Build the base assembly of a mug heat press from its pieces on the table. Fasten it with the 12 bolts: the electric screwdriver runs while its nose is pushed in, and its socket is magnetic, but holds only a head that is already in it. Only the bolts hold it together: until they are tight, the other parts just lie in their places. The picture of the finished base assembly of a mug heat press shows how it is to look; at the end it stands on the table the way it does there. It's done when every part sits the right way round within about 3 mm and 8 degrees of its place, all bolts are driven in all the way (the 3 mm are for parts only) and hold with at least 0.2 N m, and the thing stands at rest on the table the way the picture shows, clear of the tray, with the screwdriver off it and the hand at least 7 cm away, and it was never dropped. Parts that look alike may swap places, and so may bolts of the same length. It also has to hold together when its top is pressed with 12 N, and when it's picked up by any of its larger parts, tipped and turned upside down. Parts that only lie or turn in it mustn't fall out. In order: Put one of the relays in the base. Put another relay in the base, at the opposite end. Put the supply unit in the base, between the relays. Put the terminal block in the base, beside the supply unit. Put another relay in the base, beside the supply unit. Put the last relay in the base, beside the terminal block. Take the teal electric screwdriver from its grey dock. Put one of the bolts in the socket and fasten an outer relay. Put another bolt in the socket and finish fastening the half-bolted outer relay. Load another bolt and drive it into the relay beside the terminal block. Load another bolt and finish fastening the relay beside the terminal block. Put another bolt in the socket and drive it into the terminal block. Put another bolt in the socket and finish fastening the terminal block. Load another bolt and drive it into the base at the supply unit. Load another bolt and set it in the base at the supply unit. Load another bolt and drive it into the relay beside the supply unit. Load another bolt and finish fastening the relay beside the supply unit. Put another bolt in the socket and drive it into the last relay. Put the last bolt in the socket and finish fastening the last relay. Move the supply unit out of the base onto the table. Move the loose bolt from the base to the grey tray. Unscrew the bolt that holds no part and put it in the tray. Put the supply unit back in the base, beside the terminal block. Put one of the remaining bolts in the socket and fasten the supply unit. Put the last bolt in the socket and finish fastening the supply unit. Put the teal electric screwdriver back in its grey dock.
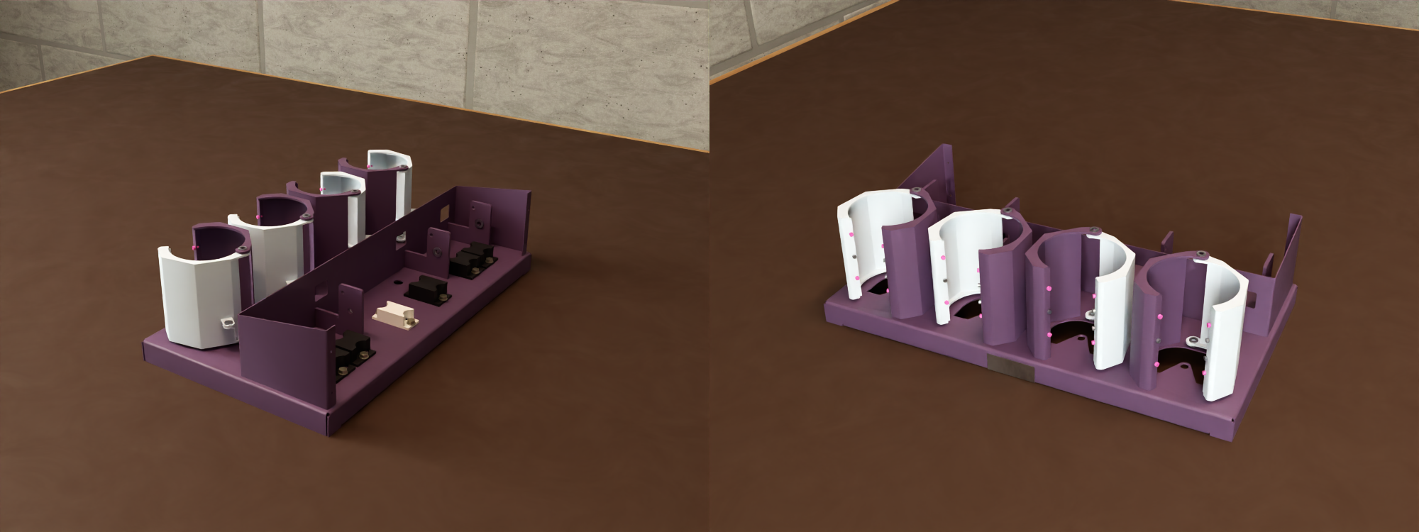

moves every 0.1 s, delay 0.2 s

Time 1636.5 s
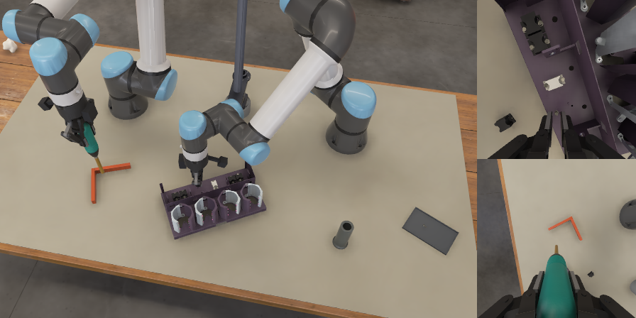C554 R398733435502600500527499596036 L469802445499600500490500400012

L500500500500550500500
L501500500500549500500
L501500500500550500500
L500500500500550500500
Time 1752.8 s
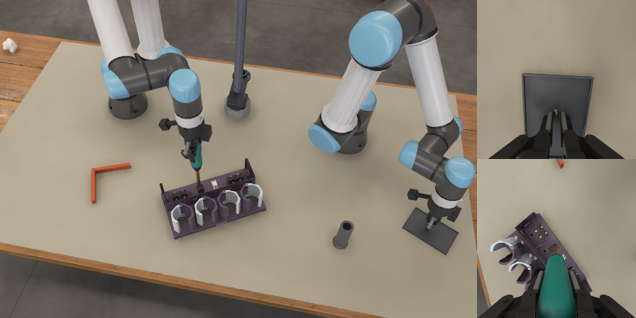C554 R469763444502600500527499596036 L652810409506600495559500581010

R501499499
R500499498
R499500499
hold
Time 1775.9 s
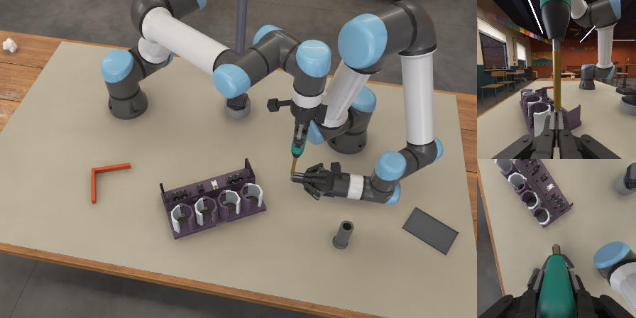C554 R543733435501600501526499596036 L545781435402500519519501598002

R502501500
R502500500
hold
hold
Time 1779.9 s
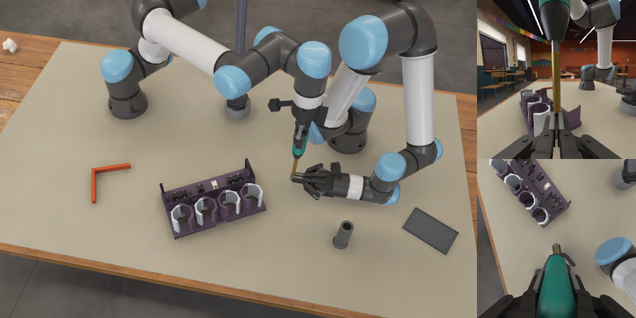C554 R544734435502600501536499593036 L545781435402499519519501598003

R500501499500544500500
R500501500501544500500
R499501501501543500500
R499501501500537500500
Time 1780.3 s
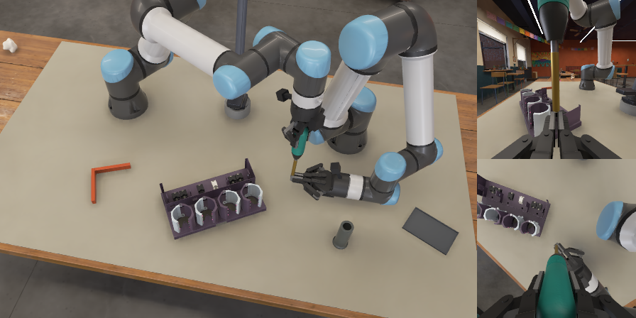C554 R544734434501600499582499557036 L545781435402500519519501598003

R499501501500524500500
R499501500501503500500
R499501499501476500500
R501501499500459500500
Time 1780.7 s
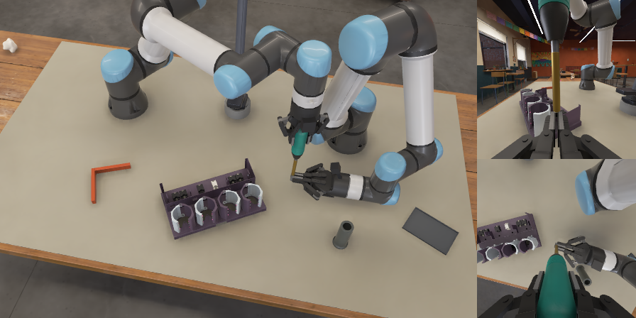C554 R543734435500600499600500508036 L545781435402500519519501598003

R502500500500453500500
R502500501500452500500
R501501501500452500500
R501500502500457500500
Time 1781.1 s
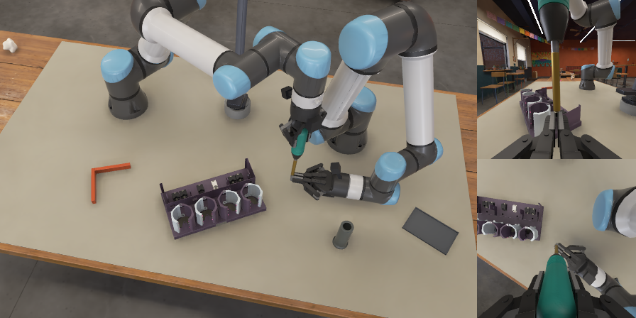C554 R543734434501600500583499556036 L545781435402500519519501598003

R500500501500467500500
R500498501500478500500
R500494500
R500490500500498500500
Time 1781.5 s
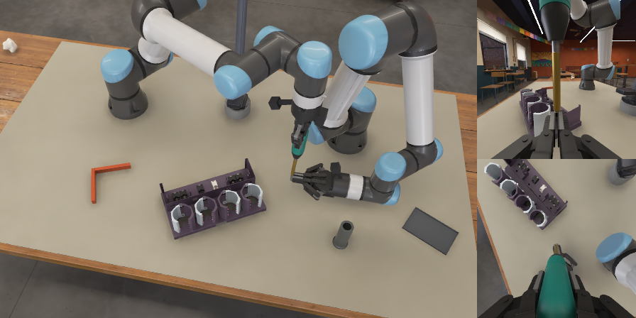C554 R544734435501600501535499594036 L545781435402500519519501598003

R500487500
R500490500
hold
hold
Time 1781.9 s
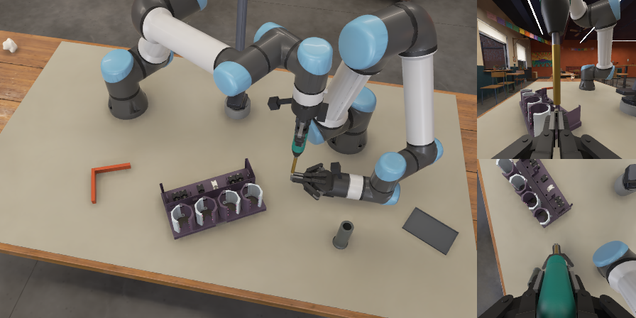C554 R544731435501600501527499596036 L545781435402499519519501598003

R500499500
hold
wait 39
R499501500
R499505500
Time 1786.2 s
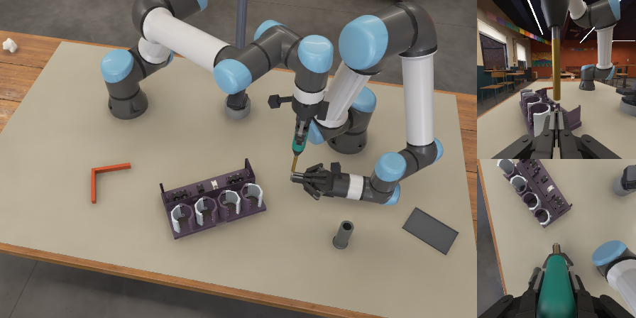C554 R544730435501600501527499596036 L545781435402499519519501598003

R499508500
R500507500
R500504500500504499500
R500503500499513499500
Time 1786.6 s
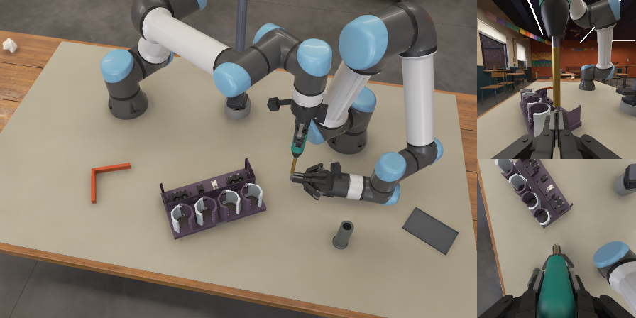C554 R543732435501600501527499596036 L545781435402499519519501598003

R500502500499521500500
R500501499500528500500
R500501498501532500500
R500501498500533500500
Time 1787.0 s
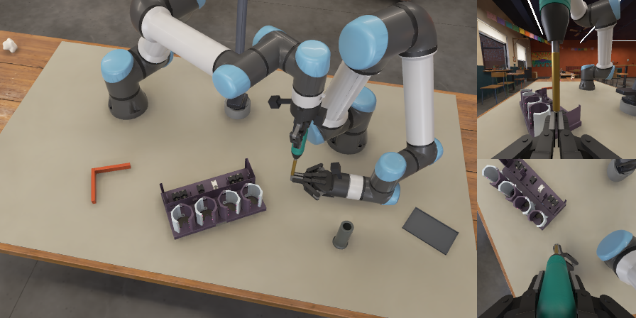C554 R543734435501600500548500588036 L545781435402499519519501598003

R500501500500533500500
R500501501500533500500
R499501501500533500500
R498501501500533500500
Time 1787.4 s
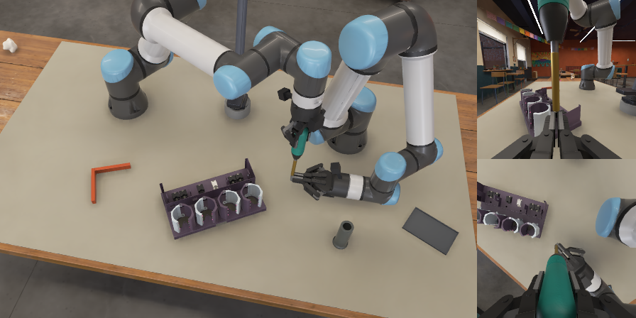C554 R543734434501600499584500554036 L545781435402500519519501598003

R498500500500529499500
R498499499500520500500
R500499498500506500500
R501499498500485500500
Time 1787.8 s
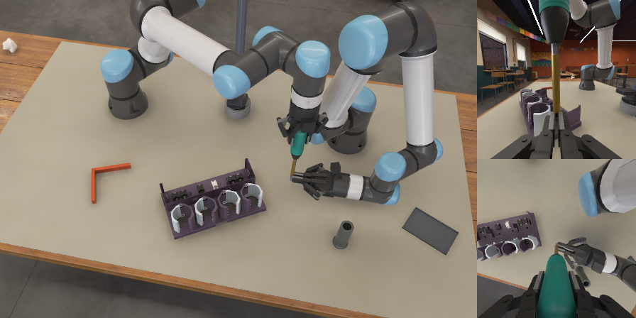C554 R543734435501600499599500511036 L545781435402499519519501598004

R502499499500470500500
R502499501499465500500
R502499502499464500500
R501499502500464500500
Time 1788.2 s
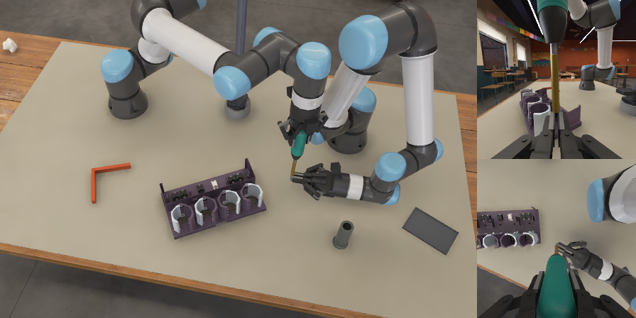C554 R543734434501600500593500536036 L545781435402499519519501598004

R500499501500465500500
R500499501500465500500
R500499501500467500500
R500498500500472500500
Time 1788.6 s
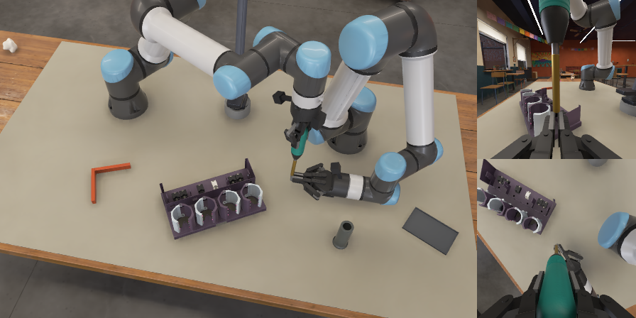C554 R543734435501600500561500579036 L545781435402499519519501598004

R500496500500479500500
R500494500500489500500
R500492500
R500490500
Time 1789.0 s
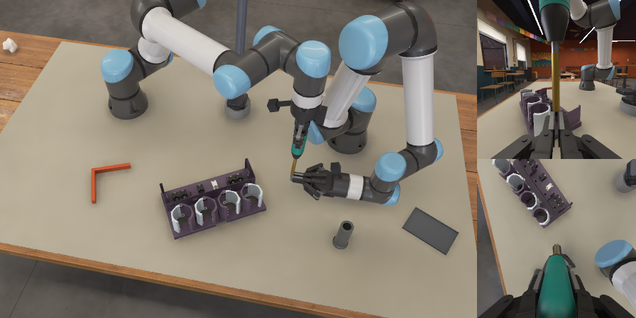C554 R543733435501600500527499596036 L545781435402499519519501598004

R500490500
hold
hold
R500499500
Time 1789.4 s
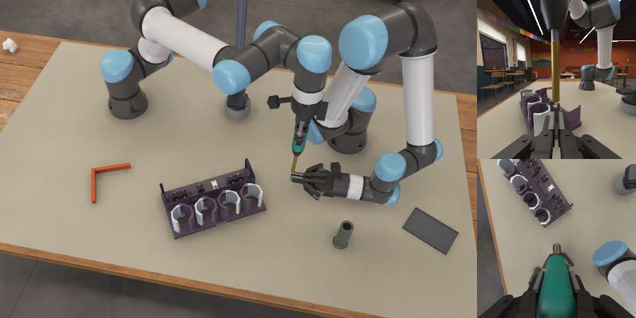C554 R543730435501600500527499596036 L545781435402499519519501598004

hold
hold
hold
hold
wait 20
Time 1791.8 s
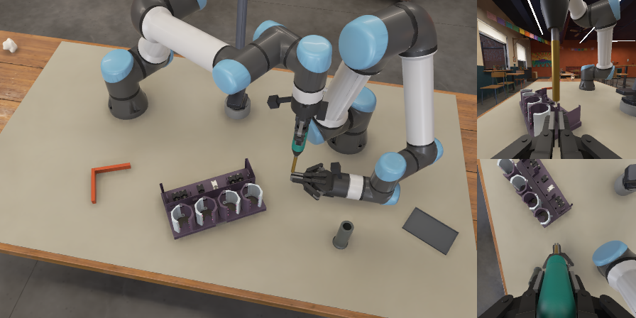C554 R543730435501600500527499596036 L545781435402499519519501598004

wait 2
R498498500 L503500499500500500506
R490495501 L512500498
R480494501 L518495497500501500540
R465499501 L516483496500503500540
R454506501 L510470496500505500524
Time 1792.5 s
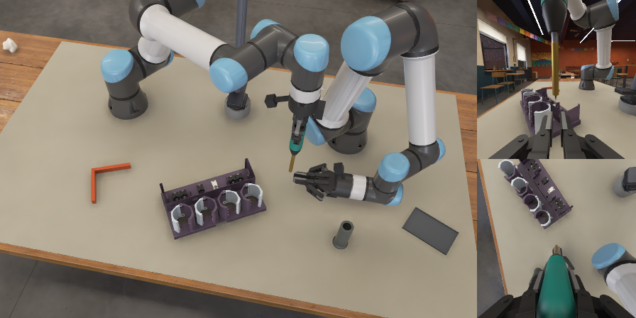C554 R541729435502600500527499596036 L548781435402499519519501598018

R449509502 L502460497500506500500
R448509502 L495454499500507500500
R449509502 L492454500500507500500
R449509502 L492457500501506501500
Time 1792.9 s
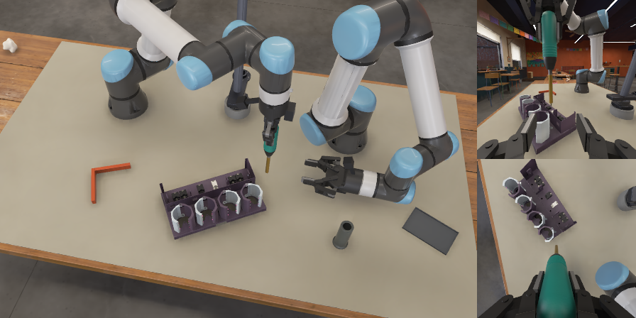C554 R521732436502600500527499596036 L552767433403501526526501597058

R450509502 L493464500501505501500
R450508501 L495470500500504501500
R450508501 L497479500500503501500
R450508502 L498487499
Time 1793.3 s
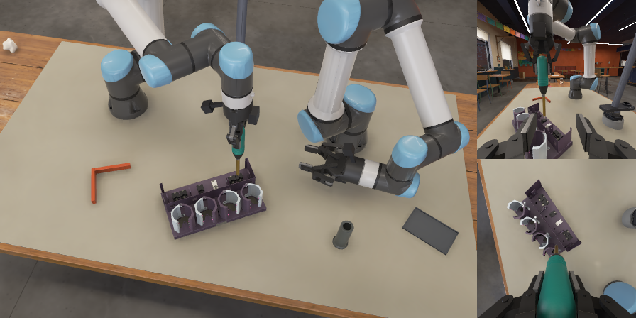C554 R499737437502600500527499596036 L549749433406502534534500594058

R454511502
R461516502 L499498500
R473524502
R486530501 L500500500500501501500
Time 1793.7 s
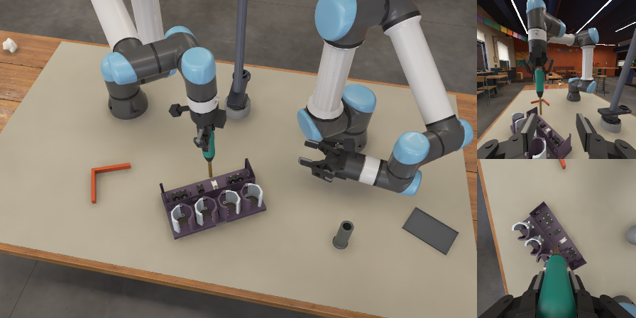C554 R478742438502600500527499596036 L548745433406501535535500594058

R495532500
R498529500 L500500500500500500500
R500521500
R500513500500500500500
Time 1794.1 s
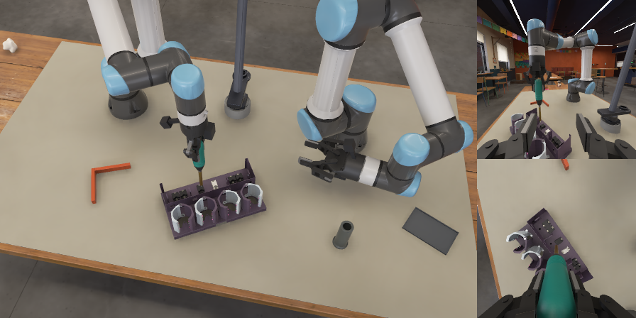C554 R472755438502600501527499596036 L548745433407500536536501593058

R500505500
hold
hold
hold
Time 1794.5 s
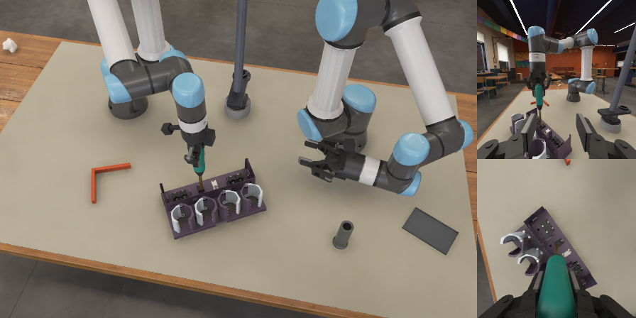C554 R472760438502600500527499596036 L548745433407500536536500593058

hold
hold
hold
hold
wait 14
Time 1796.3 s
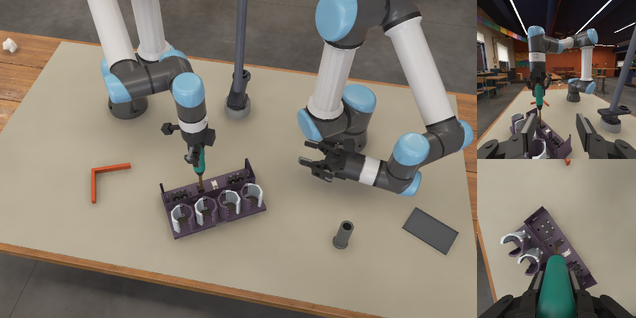C554 R472760438502600501527499596036 L548745433407500536536500593058

hold
hold
hold
hold
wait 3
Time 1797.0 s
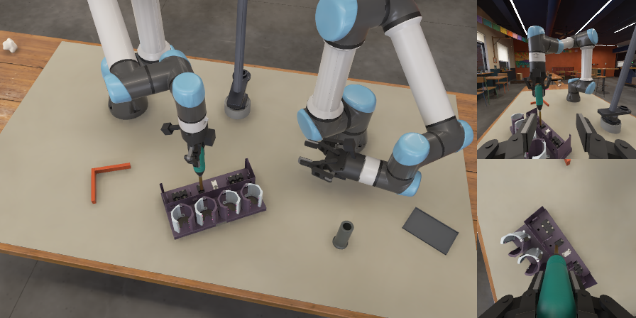C554 R472760438502600501527499596036 L548745433407500536536500593058

hold
hold
hold
hold
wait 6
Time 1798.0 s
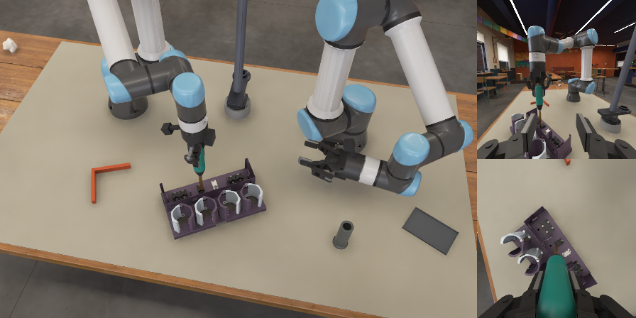C554 R472760438502600501527499596036 L548745433407500536536500593058

hold
hold
hold
hold
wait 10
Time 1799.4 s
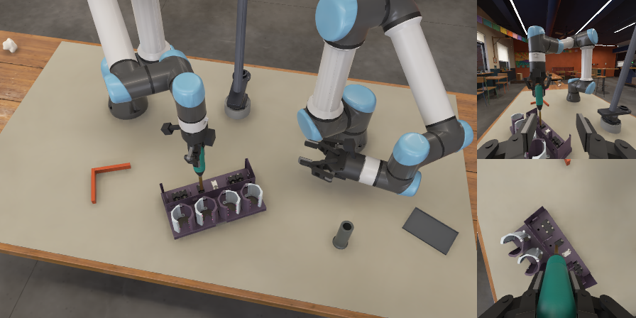C554 R472760438502600501527499596036 L548745433407500536536500593058

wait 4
R500500500
R500503500
R500505499
R500504499
R500502500
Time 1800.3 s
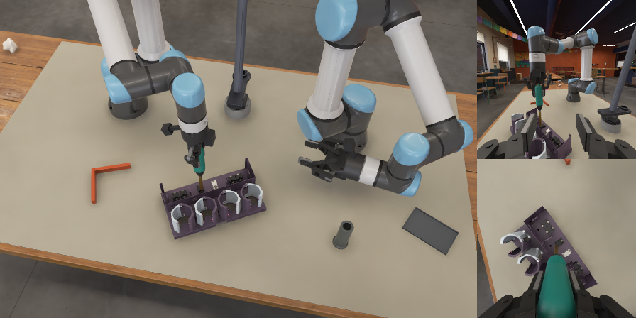C554 R472761438502600501527499596036 L548745433407500536536500593058

R499501500
hold
R500500501
R501499502
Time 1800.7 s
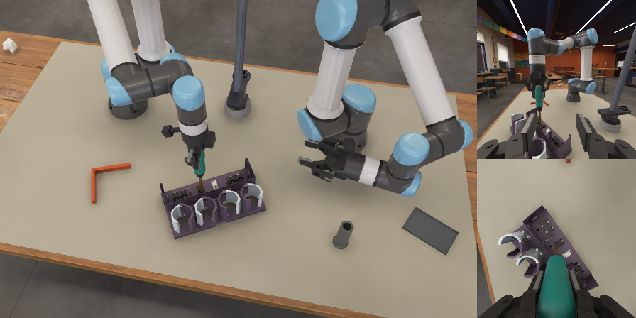C554 R472763438502600501527499596036 L548745433407500536536500593058

R502499500
hold
R499500498
R498500499
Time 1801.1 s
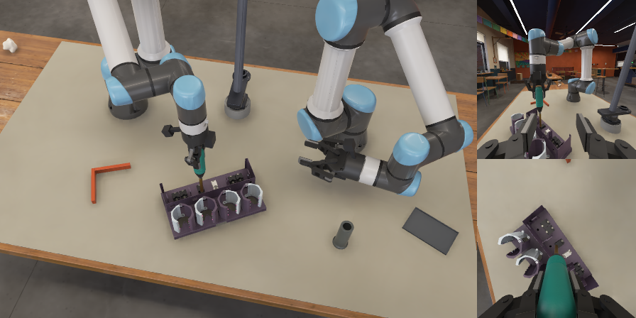C554 R472763438502600500527499596036 L548745433407500536536500593058

R498500500
R499500502
R501499502
R502499501
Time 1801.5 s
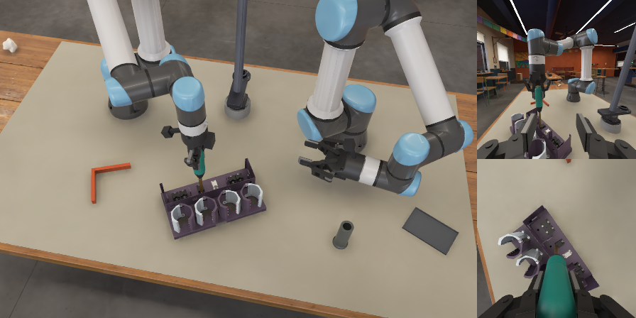C554 R472763438502600501527499596036 L548745433407500536536500593058

R502499499
R500499498
R499499499
R498499500
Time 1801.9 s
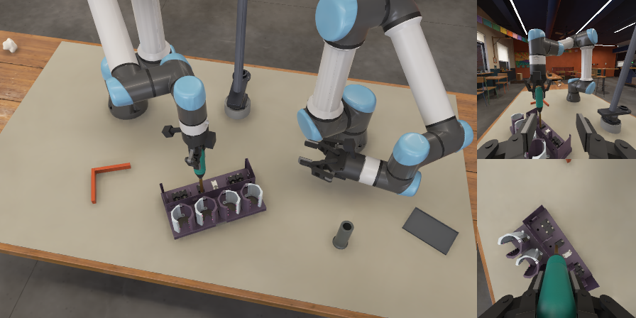C554 R472763438501600500527499596036 L548745433407500536536500593058

R499499501
R500500502
R501500501
R501500500
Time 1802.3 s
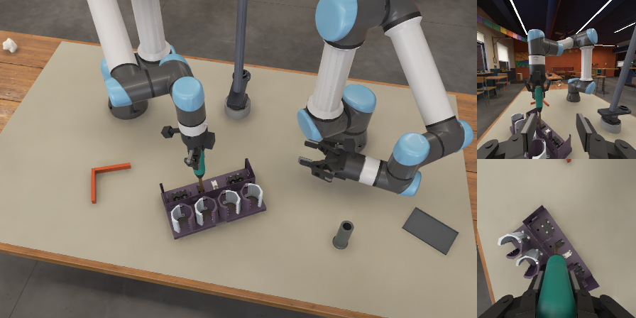C554 R472763438502600500527499596036 L548745433407500536536500593058

R500499499501500500500
hold
R500499500
hold
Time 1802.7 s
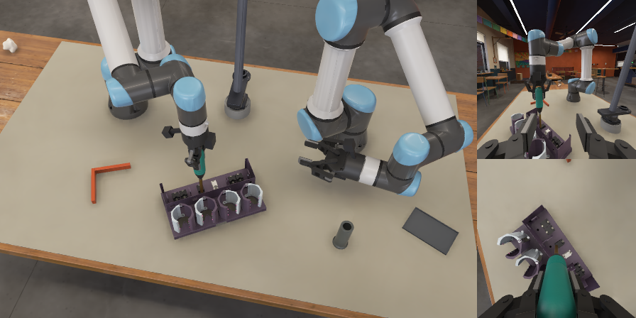C554 R472764438502600500527499596036 L548745433407500536536500593058

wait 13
R500500500
R500501500
R500502500
R500503500
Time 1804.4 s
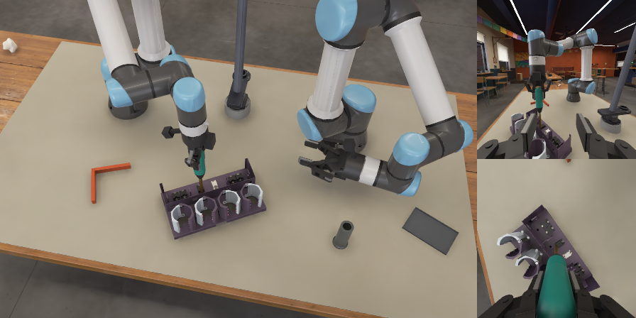C554 R472764438502600501527499596036 L548745433407500536536500593058

R500504500
R500504500
R501504500
hold
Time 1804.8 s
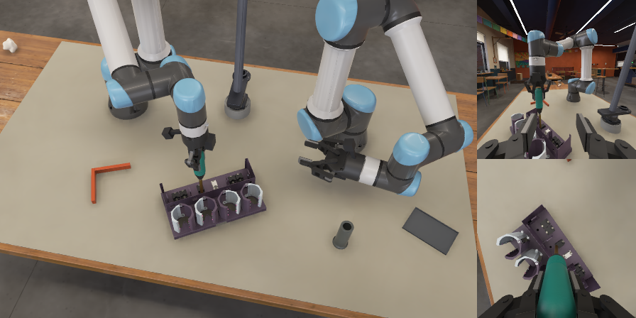C554 R472765438502600501527499596036 L548745433407500536536500593058

R500503501
hold
R499503501
hold
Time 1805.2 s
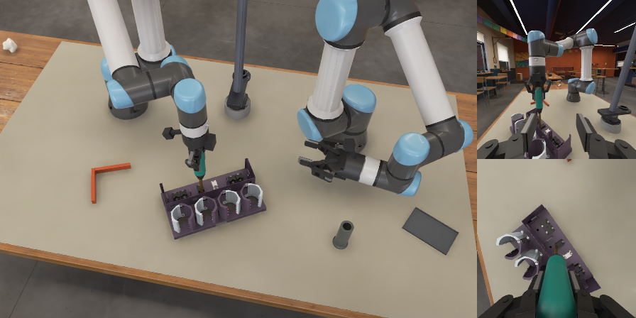C554 R472765438501600500527499596036 L548745433407500536536500593058

R499503500
R500503499
R501503499
R501503500
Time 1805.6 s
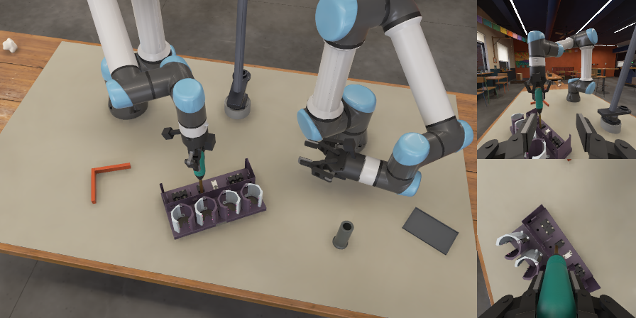C554 R472765438502600501527499596036 L548745433407500536536500593058

R501504501
R500504501
hold
hold
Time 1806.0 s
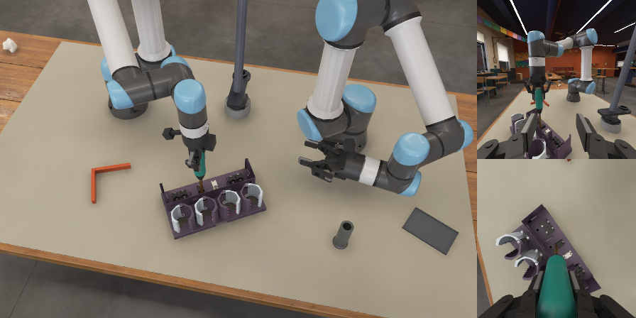C554 R472765438501600501527499596036 L548745433407500536536500593058

hold
hold
R500504500
hold
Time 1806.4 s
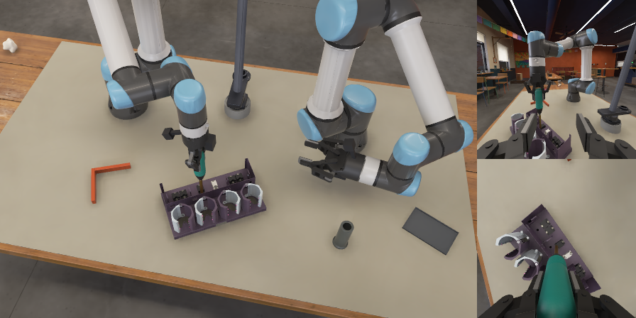C554 R472765438501600501527499596036 L548745433407500536536500593058

hold
hold
hold
R500504501
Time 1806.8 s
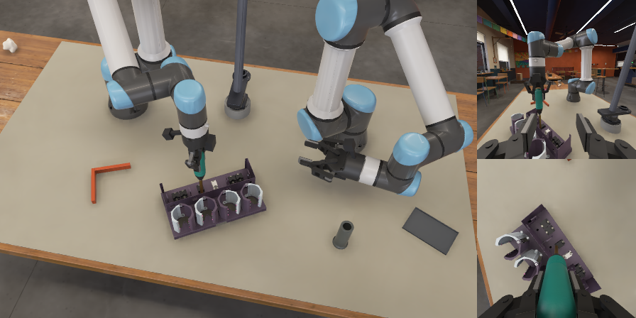C554 R472766438501600501527499596036 L548745433407500536536500593058

hold
hold
hold
R500504500
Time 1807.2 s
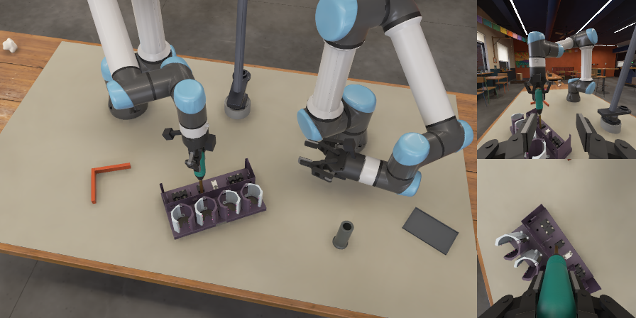C554 R472766438501600500527499596036 L548745433407500536536500593058

hold
hold
hold
hold
